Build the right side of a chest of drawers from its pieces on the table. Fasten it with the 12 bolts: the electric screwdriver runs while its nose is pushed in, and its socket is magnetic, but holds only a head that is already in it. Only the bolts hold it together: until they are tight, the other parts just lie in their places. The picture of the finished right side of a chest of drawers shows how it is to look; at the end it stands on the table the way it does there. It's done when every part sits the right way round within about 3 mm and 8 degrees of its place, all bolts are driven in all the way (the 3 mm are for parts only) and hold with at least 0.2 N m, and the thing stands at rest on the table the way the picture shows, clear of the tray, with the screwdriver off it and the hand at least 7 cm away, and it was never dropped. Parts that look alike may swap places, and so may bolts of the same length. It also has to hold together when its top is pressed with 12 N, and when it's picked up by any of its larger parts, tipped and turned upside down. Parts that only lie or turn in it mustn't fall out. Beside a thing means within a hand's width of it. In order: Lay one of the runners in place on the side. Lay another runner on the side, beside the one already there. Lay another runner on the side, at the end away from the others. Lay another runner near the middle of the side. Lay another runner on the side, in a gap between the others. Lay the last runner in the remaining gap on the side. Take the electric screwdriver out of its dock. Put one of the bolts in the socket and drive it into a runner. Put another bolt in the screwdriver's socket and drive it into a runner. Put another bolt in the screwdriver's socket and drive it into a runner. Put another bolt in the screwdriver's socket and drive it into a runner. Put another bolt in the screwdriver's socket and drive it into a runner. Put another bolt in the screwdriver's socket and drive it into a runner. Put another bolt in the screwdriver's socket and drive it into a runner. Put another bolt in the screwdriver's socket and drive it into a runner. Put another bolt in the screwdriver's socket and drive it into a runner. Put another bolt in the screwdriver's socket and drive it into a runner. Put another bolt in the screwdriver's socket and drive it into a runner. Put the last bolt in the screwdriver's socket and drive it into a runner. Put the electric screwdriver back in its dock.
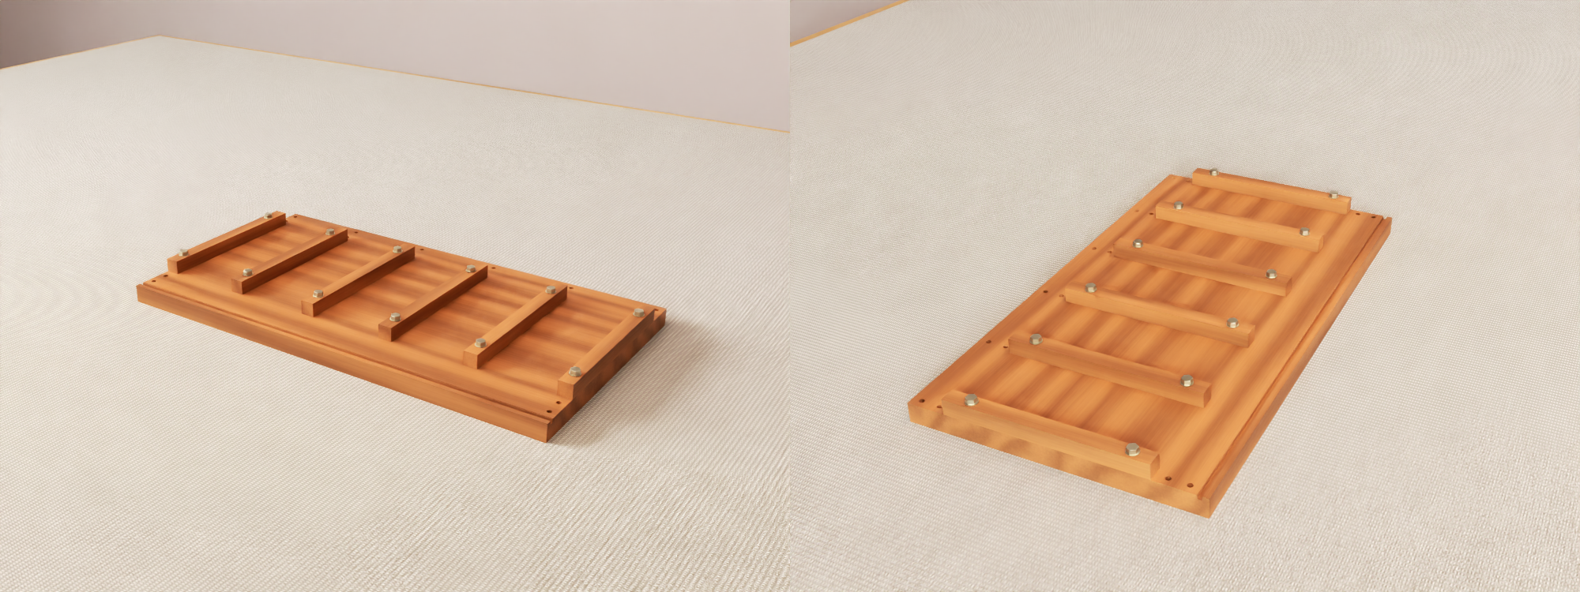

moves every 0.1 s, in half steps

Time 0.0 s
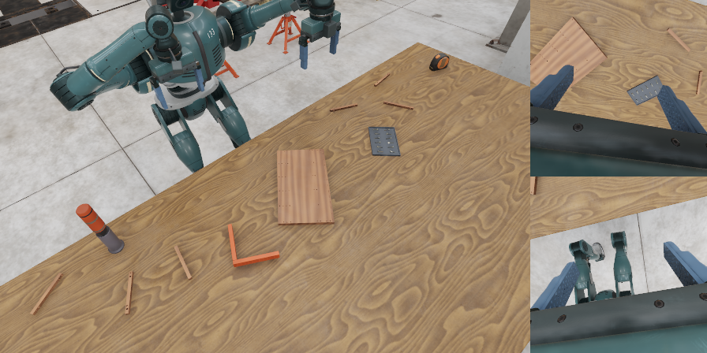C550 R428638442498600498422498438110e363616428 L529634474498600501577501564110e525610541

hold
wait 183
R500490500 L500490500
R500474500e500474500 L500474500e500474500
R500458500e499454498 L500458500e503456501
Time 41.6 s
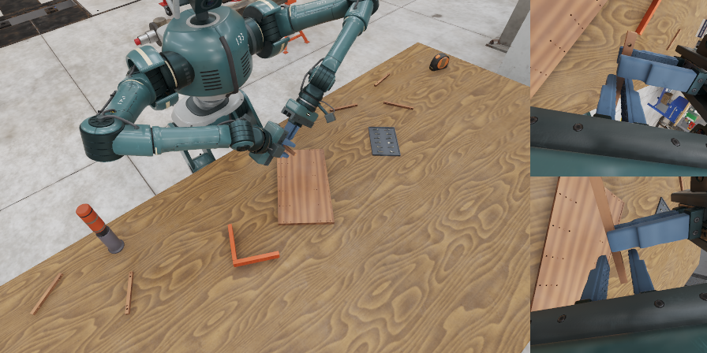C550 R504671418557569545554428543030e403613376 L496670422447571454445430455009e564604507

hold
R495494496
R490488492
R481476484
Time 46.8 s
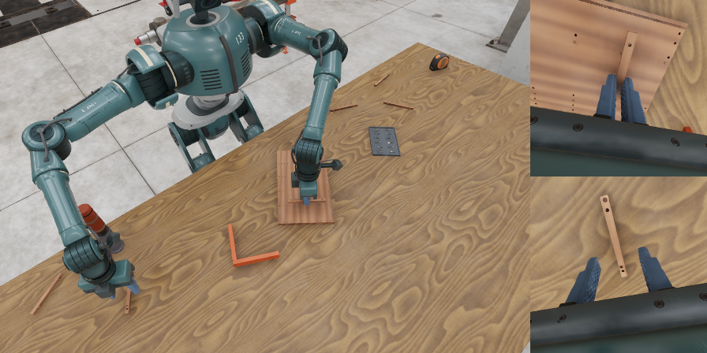C550 R391705326502600500598498518050e357625389 L514705394502600501501501400009e533615459

L483520503498500501500
L489518502
L494516501
L498510501
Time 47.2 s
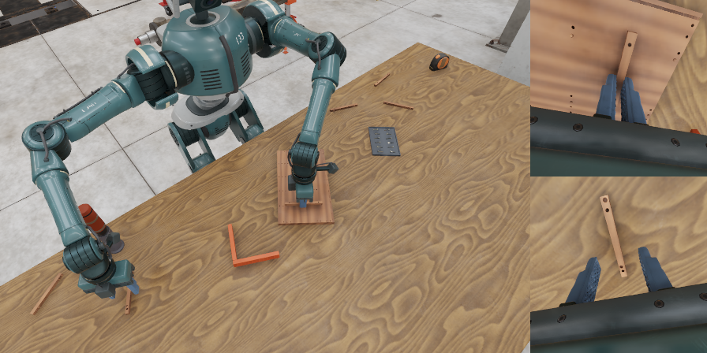C550 R391705326502600500598498518050e357625389 L512709394502600501501501400009e532617458

L500506500
L500504500
L498506501
hold
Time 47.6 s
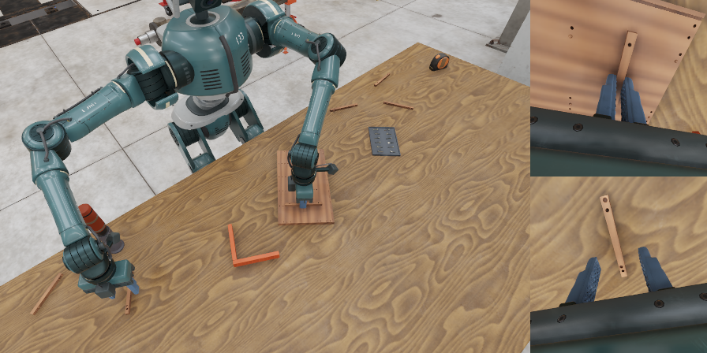C550 R391705326502600500598498518050e357625389 L512710394502600501501501400009e532618458

L498504501
L498504501501500502500
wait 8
L498502501
L498500501501500502515
L500500500501500502508
hold
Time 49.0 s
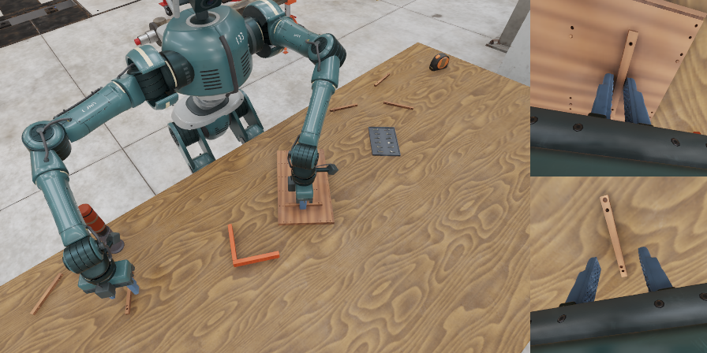C550 R391705326502600500598498518050e357625389 L512710394502600501501501400017e532618458

hold
L500498500
L500496500
L498494501500500500524
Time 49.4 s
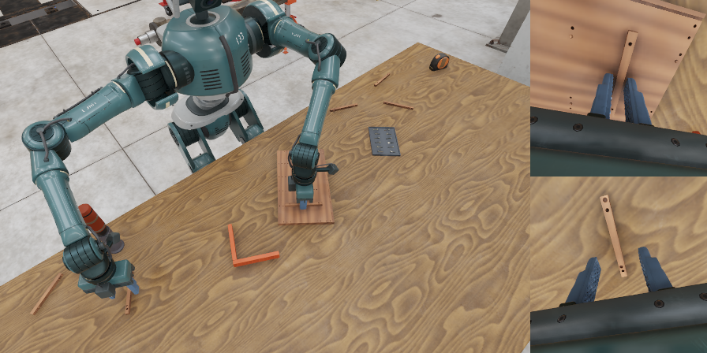C550 R391705326502600500598498518050e357625389 L512710394501600501501501400017e532618458

L498488501
L499480498
L501474497
L500472500
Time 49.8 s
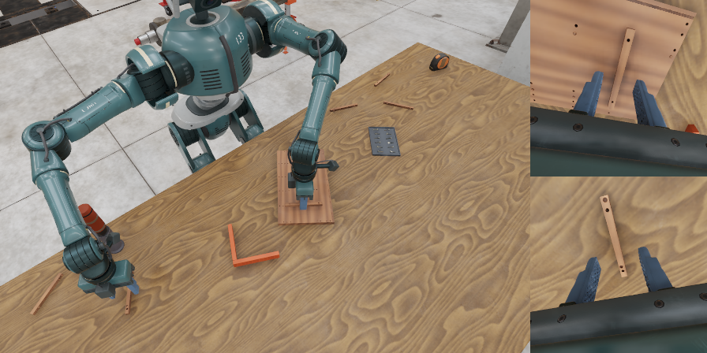C550 R391705326502600500598498518050e357625389 L512705394502600501501501400041e532615458

L501478502
L501486502
L502494499
hold
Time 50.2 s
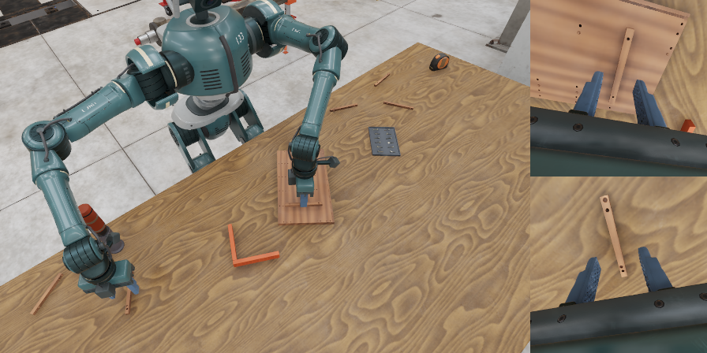C550 R391705326502600500598498518050e357625389 L512703394501600501501501400041e533613459

hold
hold
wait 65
R500500500500500500474
R501502497
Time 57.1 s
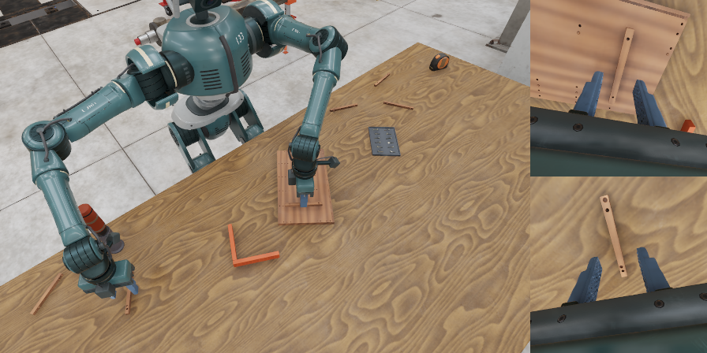C550 R391705326502600500598498518043e357625389 L512703394501600501501501400041e533613459

R501506495
R501512490
R502518487
R501522486
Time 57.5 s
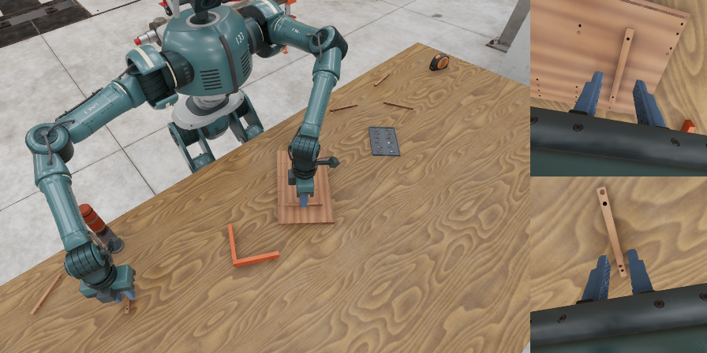C550 R391708324502600500598498518024e359626388 L512703394501600501501501400041e533613459

R500524488
R499522491
R501520495
R501516497e503512498
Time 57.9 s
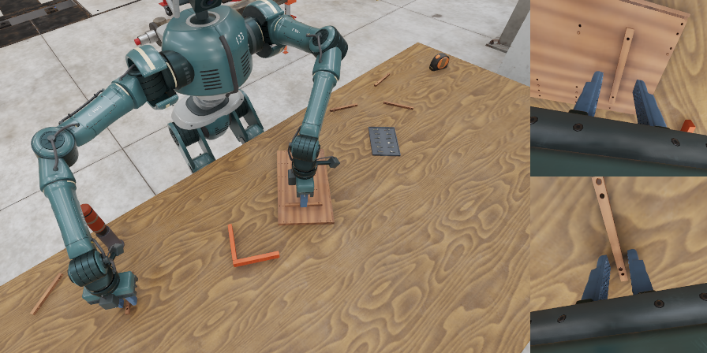C550 R391713322502600500598498518024e363627386 L512703394501600501501501400041e533613459

R500508500
R499506498
hold
R499506498500502500476
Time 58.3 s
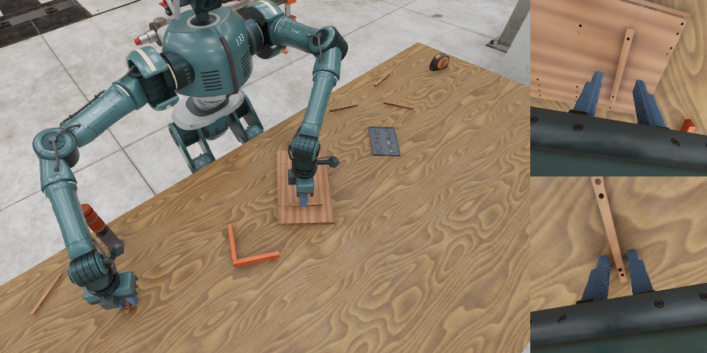C550 R391713322502600500598498518024e363628386 L512702394501600501501501400041e533614459

hold
R500506500
hold
hold
hold
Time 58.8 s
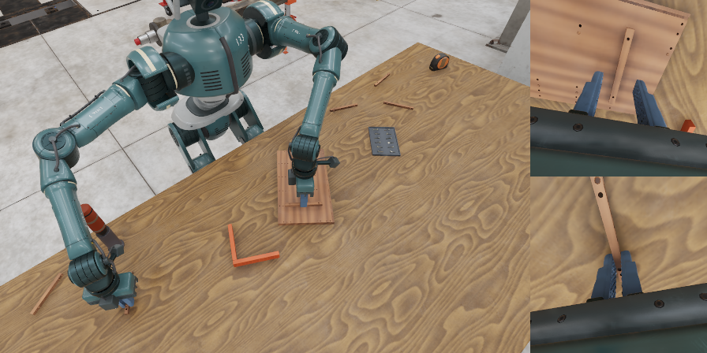C550 R391713322502600500598498517009e363628386 L512703394501600501501501400041e533614459

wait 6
R501502502
R502496503
R505482504
R507460503
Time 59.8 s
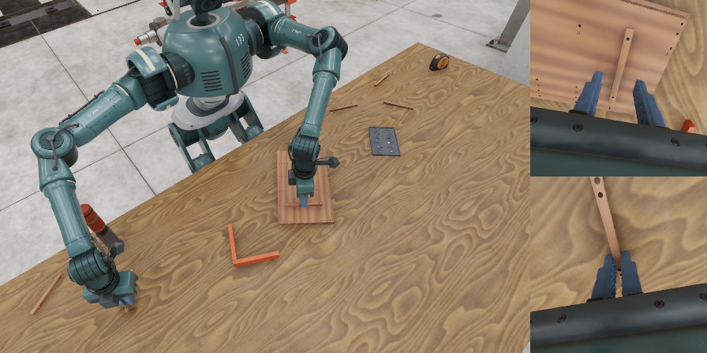C550 R392710322502600500598498517009e362628386 L512703394501600501501501400041e533614459

R514452512502502496500
R533454527508504490500
R552462543514506484500
R569472559518508480500
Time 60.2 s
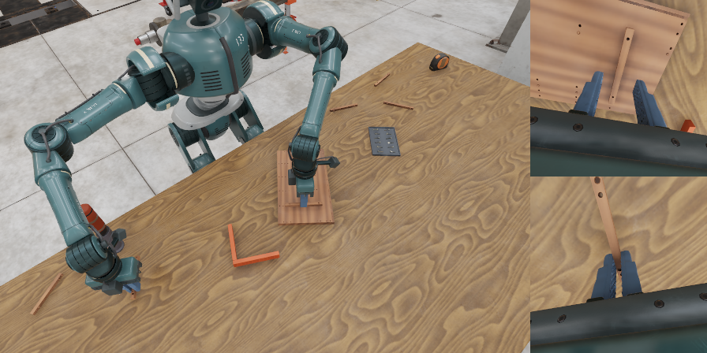C550 R398702328509599505599490514009e358626388 L512703394501600501501501400041e533614459

R577478568520510476500 L500496500
R579482572523512477500 L499490503
R580484573525512476500 L500480507496498505504
R584482573525510476500 L501472513491498512500
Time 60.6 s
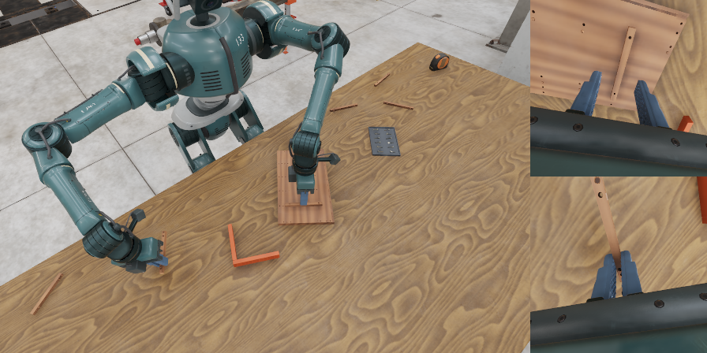C550 R418697345529593521595470501009e356627390 L512700395499600499502499400045e534612461

R583480571525510476500 L500468523483498522500
R581480572525510476500 L498468536477496531500
R581480572525510476500 L499468545472496538500
R582486569526510477500e509498495 L500470549468496543500
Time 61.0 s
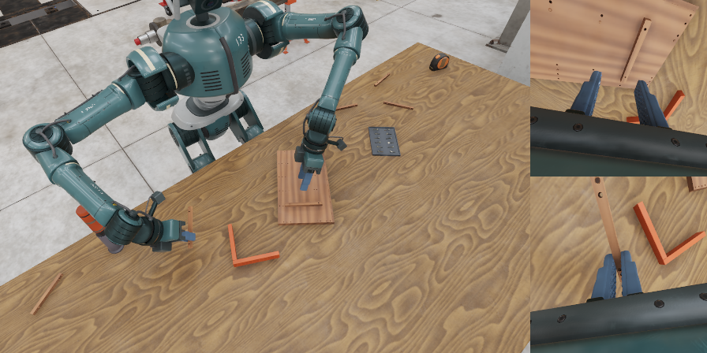C550 R436693361547581535588455488009e356628390 L511692403475595480507481402045e550608476

R583488567527510479500 L501472551467494546500
R583486571527510479500 L503470552470494546500
R583482571526508477500 L503470552470496546500
R583478571527508479500 L501470551470498546500
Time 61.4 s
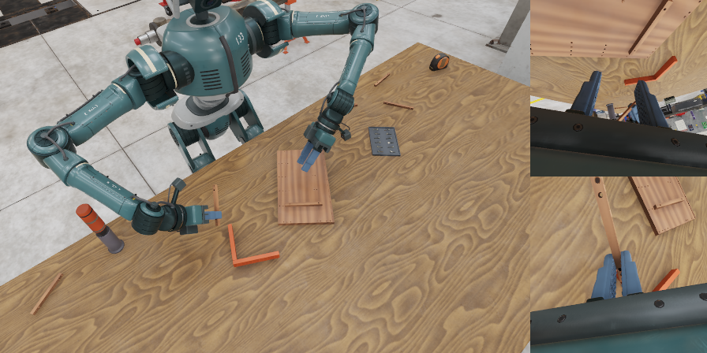C550 R454689377561564546579446472009e359628388 L511685414447574458520463409045e566618502

R582478569527508479500 L502470550470498546500
R579478569527508479500e527508483 L506466548468498548500
R579478569527506479500 L510464550469498549500
R578480567528506481500 L511464552471498548500
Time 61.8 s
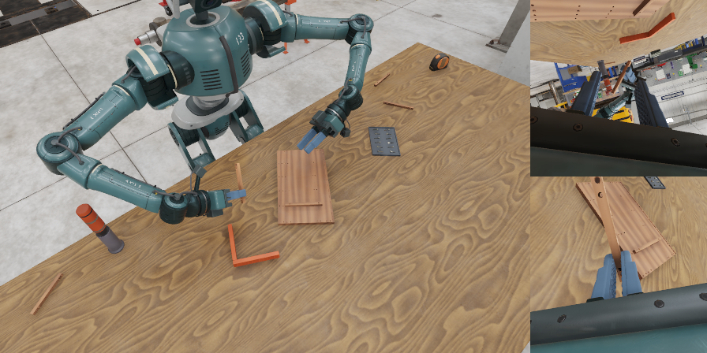C550 R471684392571544554569442456009e365630384 L513677425428540443537453420045e569637526

R577482565530506480500 L509464549471498545500
R579482564530504480500 L506466545472500543500
R579482564528504481500 L499474533478500537500
R577482568528504481500 L489484513483500527500
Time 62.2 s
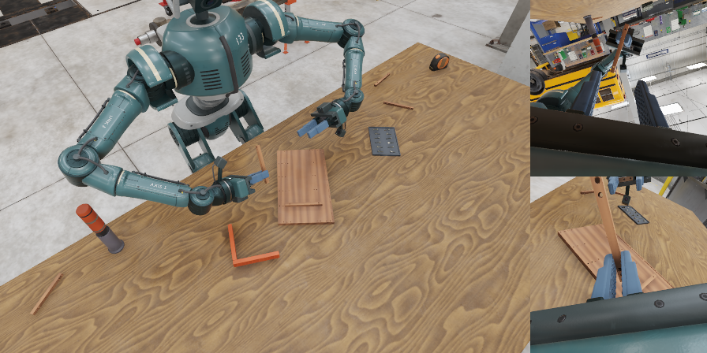C550 R488680407578521559559445442009e375638381 L513670433422508438552452429045e565647540

R570482565528502481500e551550492 L476490496489500516500
R563484558525502483500 L468492482
R549486545519502486500 L468496478
R534492533514502492500 L468500478
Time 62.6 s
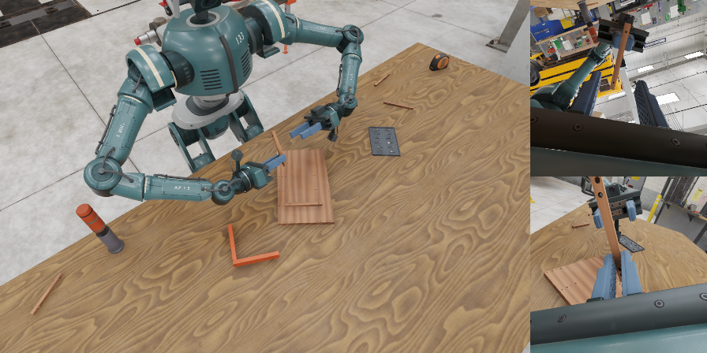C550 R500676418580502560553449432009e385649380 L507669430422502438554452431045e564651537

R519496519507500496500 L472502482
L483502487
L490502492
R500500500
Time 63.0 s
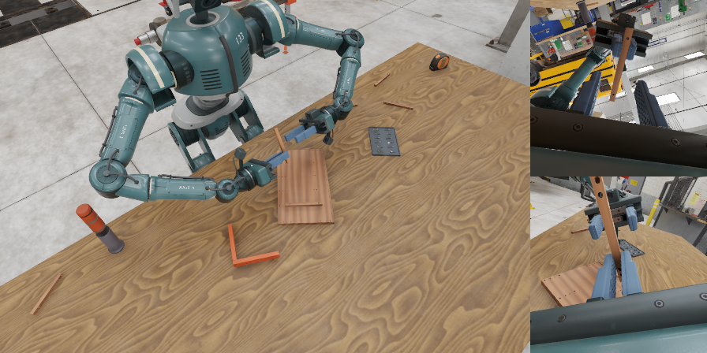C550 R502676420580500560552450431009e387651380 L504669427422502438554452431045e564653534

hold
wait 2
R500500500502500499500
hold
hold
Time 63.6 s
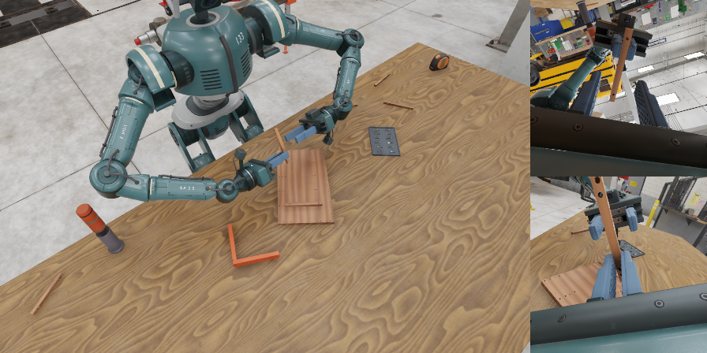C550 R502676420580499560552450431009e387651380 L504669427422502438554452431045e564653534

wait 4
L500500500500500500480
L497500499
L495500496
L488500491
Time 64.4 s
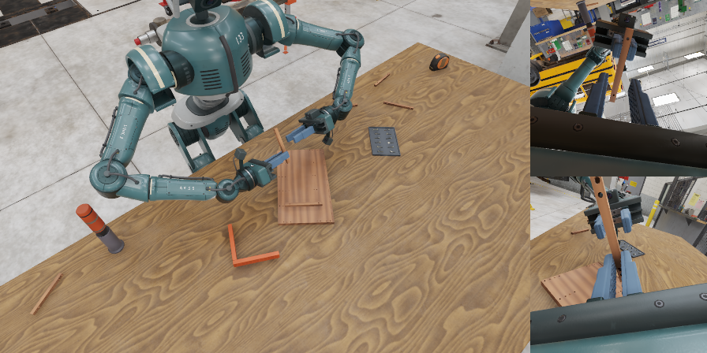C550 R502676420580499560552450431009e387651380 L503669427422502438554452431024e564653533

L482500485
L477498481
L478498479501498502500
L480500482
